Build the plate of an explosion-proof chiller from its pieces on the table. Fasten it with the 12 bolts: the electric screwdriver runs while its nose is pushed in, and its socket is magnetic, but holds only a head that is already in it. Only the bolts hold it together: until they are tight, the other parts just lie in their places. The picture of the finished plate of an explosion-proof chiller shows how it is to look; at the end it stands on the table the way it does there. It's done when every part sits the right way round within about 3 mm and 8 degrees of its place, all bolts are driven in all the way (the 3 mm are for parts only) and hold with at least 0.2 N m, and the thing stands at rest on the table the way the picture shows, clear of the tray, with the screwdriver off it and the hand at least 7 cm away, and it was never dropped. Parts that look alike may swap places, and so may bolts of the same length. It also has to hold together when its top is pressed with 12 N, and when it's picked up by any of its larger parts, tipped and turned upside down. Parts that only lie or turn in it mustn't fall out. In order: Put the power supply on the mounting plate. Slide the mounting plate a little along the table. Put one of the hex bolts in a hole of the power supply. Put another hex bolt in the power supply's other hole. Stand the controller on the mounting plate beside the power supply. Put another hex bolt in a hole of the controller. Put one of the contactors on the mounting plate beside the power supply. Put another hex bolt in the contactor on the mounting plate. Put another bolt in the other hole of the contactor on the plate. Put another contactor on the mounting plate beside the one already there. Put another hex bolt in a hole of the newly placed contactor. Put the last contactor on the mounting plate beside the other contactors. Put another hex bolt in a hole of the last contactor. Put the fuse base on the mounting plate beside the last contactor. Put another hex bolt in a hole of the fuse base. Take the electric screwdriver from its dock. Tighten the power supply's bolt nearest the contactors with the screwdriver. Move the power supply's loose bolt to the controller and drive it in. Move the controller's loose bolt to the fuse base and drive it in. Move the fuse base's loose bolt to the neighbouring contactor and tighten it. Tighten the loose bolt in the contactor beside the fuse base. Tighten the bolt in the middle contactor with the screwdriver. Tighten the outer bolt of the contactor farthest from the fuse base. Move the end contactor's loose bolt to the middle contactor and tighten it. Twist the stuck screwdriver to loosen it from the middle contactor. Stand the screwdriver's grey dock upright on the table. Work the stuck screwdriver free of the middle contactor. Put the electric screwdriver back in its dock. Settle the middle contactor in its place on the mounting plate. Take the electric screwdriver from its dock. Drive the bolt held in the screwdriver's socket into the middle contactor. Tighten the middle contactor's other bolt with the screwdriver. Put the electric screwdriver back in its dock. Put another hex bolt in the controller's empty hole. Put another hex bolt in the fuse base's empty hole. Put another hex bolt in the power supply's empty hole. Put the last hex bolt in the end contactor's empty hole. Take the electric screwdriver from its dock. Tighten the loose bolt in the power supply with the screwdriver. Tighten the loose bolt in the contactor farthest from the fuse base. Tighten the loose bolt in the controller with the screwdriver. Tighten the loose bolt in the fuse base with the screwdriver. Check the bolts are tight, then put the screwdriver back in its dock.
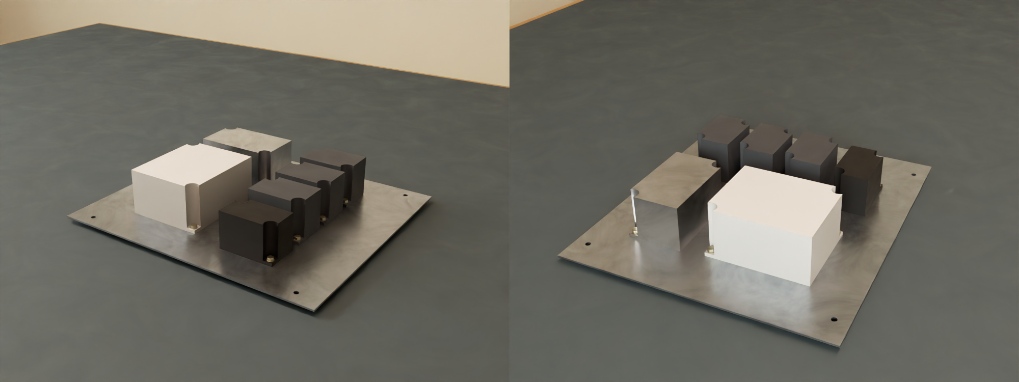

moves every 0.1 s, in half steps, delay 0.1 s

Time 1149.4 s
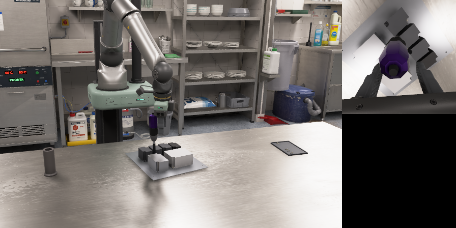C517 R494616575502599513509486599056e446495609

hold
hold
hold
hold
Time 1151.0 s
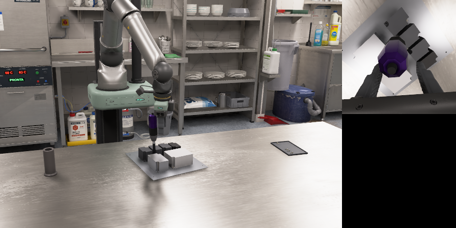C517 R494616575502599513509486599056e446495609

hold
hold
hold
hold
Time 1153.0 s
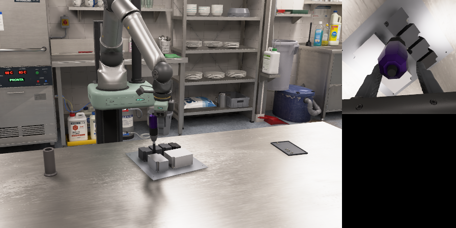C517 R494616575502599513509486599056e446495609

hold
hold
hold
hold
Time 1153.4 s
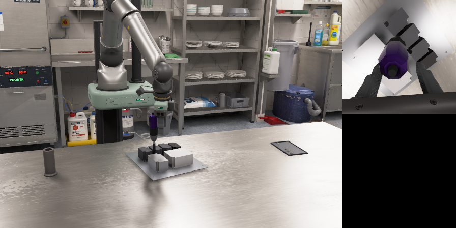C517 R494616575502599513509486599056e446495609

hold
hold
hold
hold
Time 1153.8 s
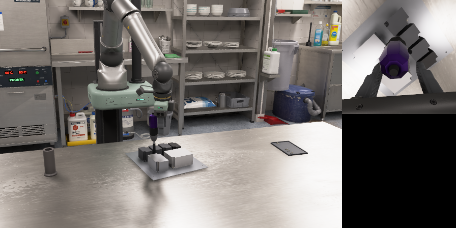C517 R494616575502599513509486599056e446495609

hold
hold
hold
hold
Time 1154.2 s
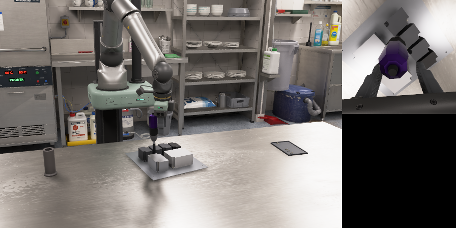C517 R494616575502599513509486599056e446495609

hold
hold
hold
hold
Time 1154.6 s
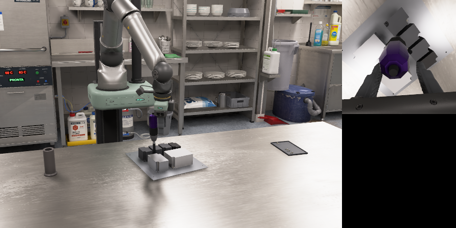C517 R494616575502599513509486599056e446495609

hold
hold
hold
hold
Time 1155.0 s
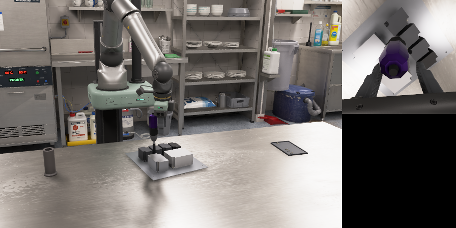C517 R494616575502599513509486599056e446495609

hold
hold
hold
hold
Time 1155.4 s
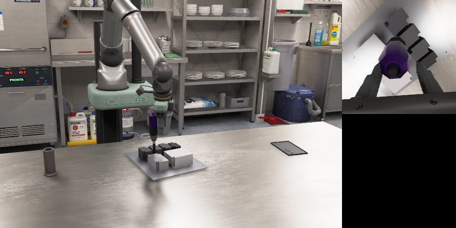C517 R494616575502599513509486599056e446495609

hold
hold
hold
hold
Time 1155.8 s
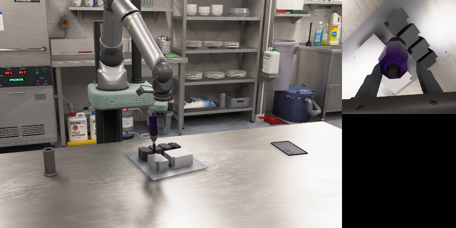C517 R494616575502599513509486599056e446495609

hold
hold
hold
hold
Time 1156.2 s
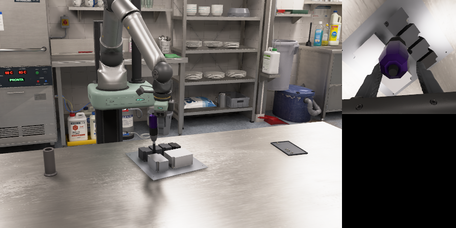C517 R494616575502599513509486599056e446495609

hold
hold
hold
hold
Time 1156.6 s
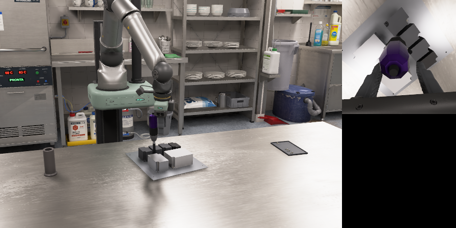C517 R494616575502599513509486599056e446495609

hold
hold
hold
hold
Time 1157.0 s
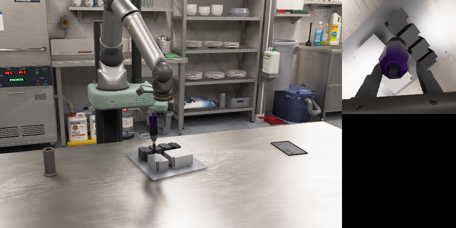C517 R494616575502599513509486599056e446495609

hold
hold
hold
hold
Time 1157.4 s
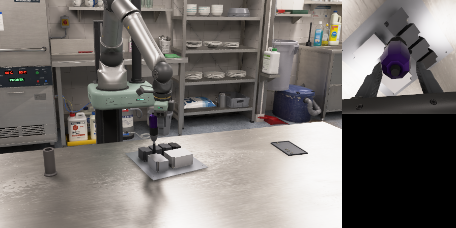C517 R494616575502599513509486599056e446495609

hold
hold
hold
hold
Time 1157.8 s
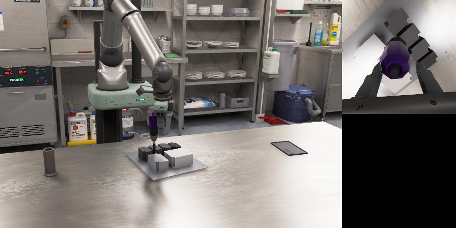C517 R494616575502599513509486599056e446495609

hold
R493500501
R484500500
R476502502499500498500
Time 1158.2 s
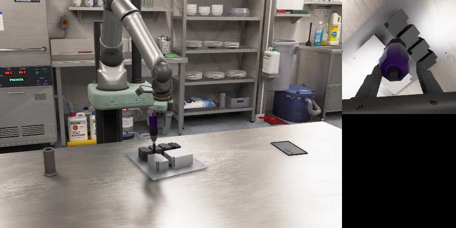C517 R493616575502599513509486599056e445495609

R469502503499500496500
R470502502
R477500501
R488500502500498500500
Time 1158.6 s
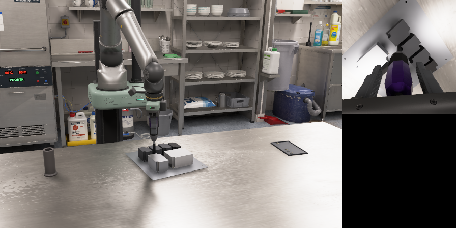C517 R487617576504599513509487599056e441493610

R494500500
hold
hold
hold
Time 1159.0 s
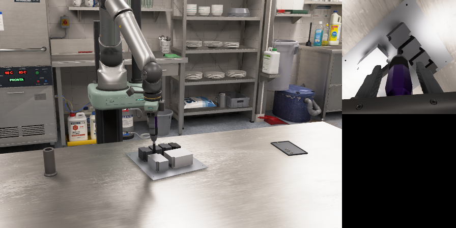C517 R486617576504599513508487599056e440493610

hold
hold
hold
hold
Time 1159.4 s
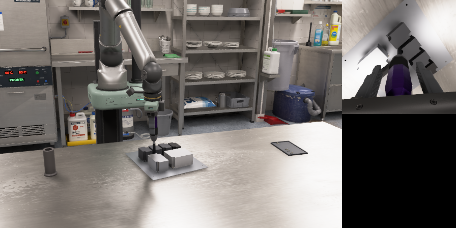C517 R486617576504599513508487599056e440493610

hold
hold
hold
hold
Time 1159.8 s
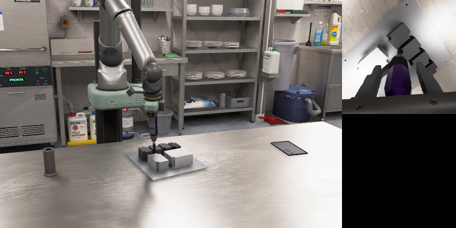C517 R486617576504599513508487599056e440493610

hold
hold
hold
hold
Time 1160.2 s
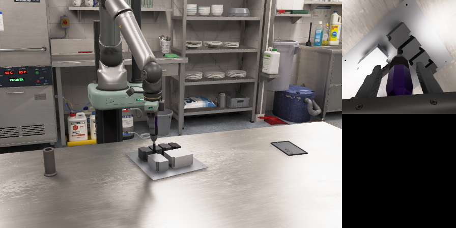C517 R486617576504599513508487599056e440493610

hold
hold
hold
hold
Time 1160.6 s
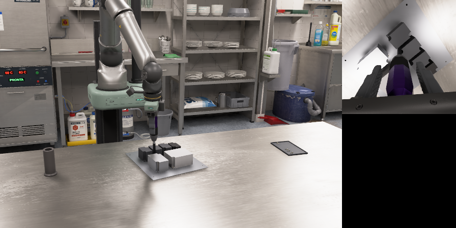C517 R486617576504599513508487599056e440493610

hold
hold
hold
hold
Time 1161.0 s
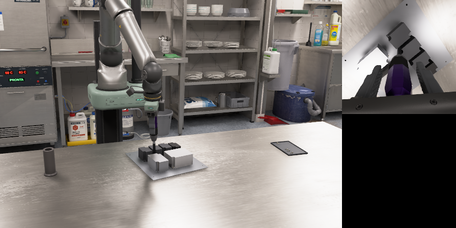C517 R486617576504599513508487599056e440493610

hold
hold
hold
hold
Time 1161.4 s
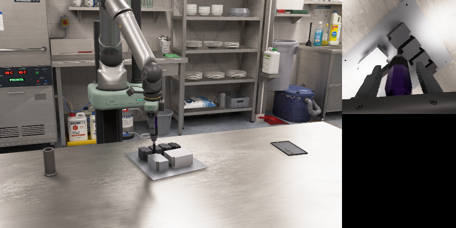C517 R486617576504599513508487599056e440493610

hold
hold
hold
hold
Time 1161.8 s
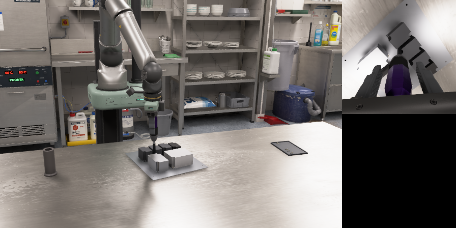C517 R486617576504599513508487599056e440493610

hold
hold
hold
hold
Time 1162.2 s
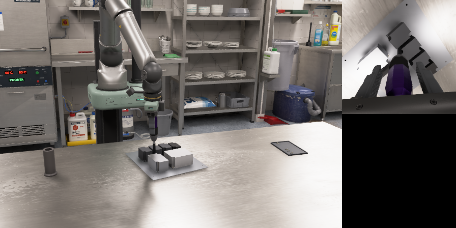C517 R486617576504599513508487599056e440493610

hold
hold
hold
hold
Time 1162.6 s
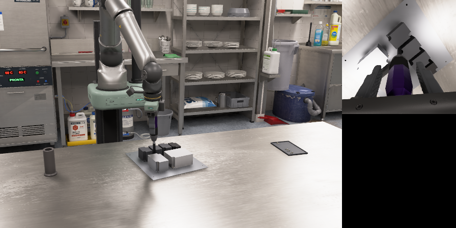C517 R486617576504599513508487599056e440493610

hold
hold
hold
hold
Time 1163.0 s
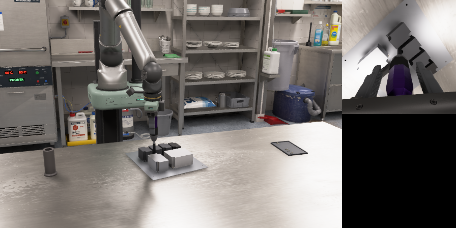C517 R486617576504599513508487599056e440493610

hold
hold
hold
hold
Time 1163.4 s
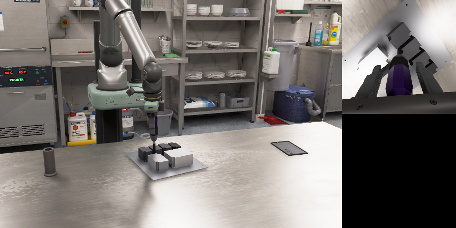C517 R486617576504599513508487599056e440493610

hold
hold
hold
hold
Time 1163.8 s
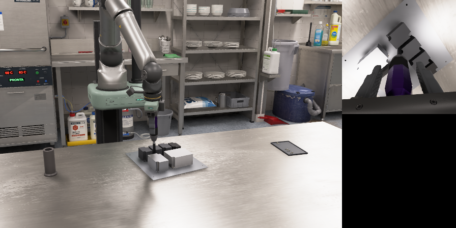C517 R486617576504599513508487599056e440493610

hold
hold
hold
R500500500500500500460
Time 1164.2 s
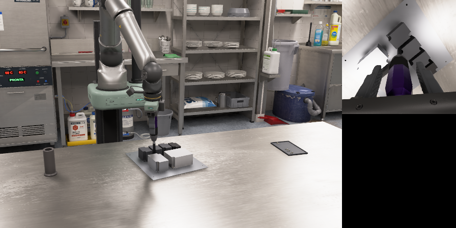C517 R486617576504599513508487599056e440493610

R500500500500500500460
R500500500500500500460
R500500500499500498490
R500500500497500500469
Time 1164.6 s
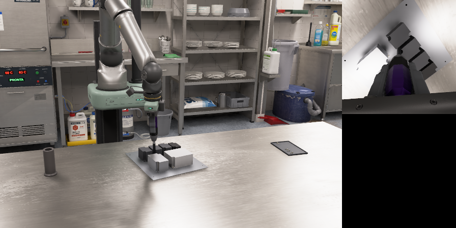C517 R486617576504599513508486599030e440493610

R500498500
hold
hold
hold
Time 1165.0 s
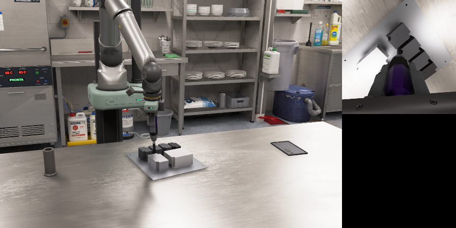C517 R486617576504599513508486599031e440493610

hold
hold
hold
hold
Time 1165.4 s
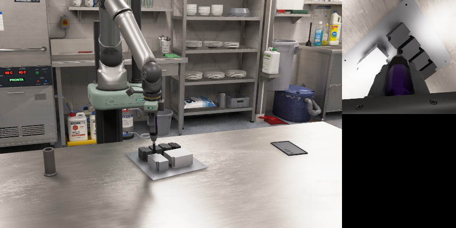C517 R485617576504599513508486599031e440493610

hold
hold
hold
hold
